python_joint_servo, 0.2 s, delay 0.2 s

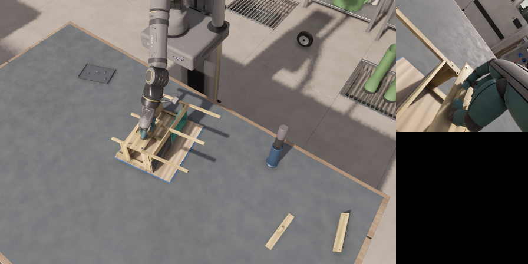R joints -31 44 2 84 -44 23 61, 563 275 137, 0 0 -100, 99 13 0, 6, tips 14 26 90, 15 52 91, 5 38 53. Torso joints 566. Base. Camera 1060 824 1138, -49 -33 -81, -57 82 1
arm.servo_j([-0.533, 0.771, 0.033, 1.468, -0.768, 0.405, 1.060])
arm.gripper.move(0.006)
arm.move_thumb(0.014, 0.026, 0.090)
arm.move_index(0.015, 0.052, 0.091)
arm.move_middle(0.005, 0.038, 0.053)
torso.move(0.566)
base.move(0.000, 0.000, 0.000)

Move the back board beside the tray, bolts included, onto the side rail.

arm.servo_j([-0.580, 0.781, -0.011, 1.481, -0.792, 0.376, 1.127])
arm.gripper.move(0.000)
arm.move_thumb(0.014, 0.031, 0.088)
arm.move_index(0.015, 0.048, 0.090)
